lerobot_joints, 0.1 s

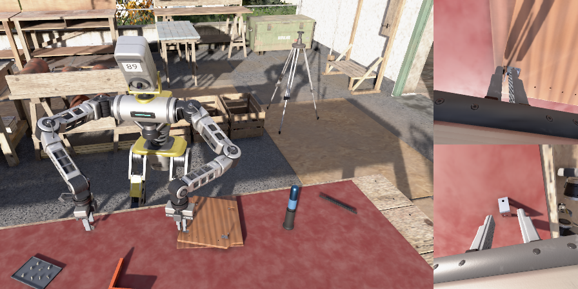R joints 96 25 -122 82 -80 61 129, 498 -143 34, 0 0 -100, -97 -23 0, 40. L joints 60 45 -68 90 -111 91 -143, 473 249 39, -2 1 -100, 6 100 1, 12. Torso joints 365. Base. Camera 1341 496 1005, -84 -10 -53, -12 99 0
{"right_j1.pos": 95.7, "right_j2.pos": 25.2, "right_j3.pos": -122.0, "right_j4.pos": 81.9, "right_j5.pos": -79.8, "right_j6.pos": 61.5, "right_j7.pos": 129.4, "right_grip.pos": 36, "left_j1.pos": 60.0, "left_j2.pos": 45.3, "left_j3.pos": -67.5, "left_j4.pos": 90.4, "left_j5.pos": -110.6, "left_j6.pos": 90.8, "left_j7.pos": -142.8, "left_grip.pos": 11, "t1.pos": 364.9, "forward.pos": 0.0, "left.pos": 0.0, "turn_left.pos": 0.0}

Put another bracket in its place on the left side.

{"right_j1.pos": 94.2, "right_j2.pos": 24.6, "right_j3.pos": -122.4, "right_j4.pos": 81.0, "right_j5.pos": -80.6, "right_j6.pos": 60.3, "right_j7.pos": 130.2, "right_grip.pos": 36, "left_j1.pos": 60.0, "left_j2.pos": 45.3, "left_j3.pos": -67.5, "left_j4.pos": 90.4, "left_j5.pos": -110.5, "left_j6.pos": 90.8, "left_j7.pos": -142.7, "left_grip.pos": 11, "t1.pos": 365.0, "forward.pos": 0.0, "left.pos": 0.0, "turn_left.pos": 0.0}
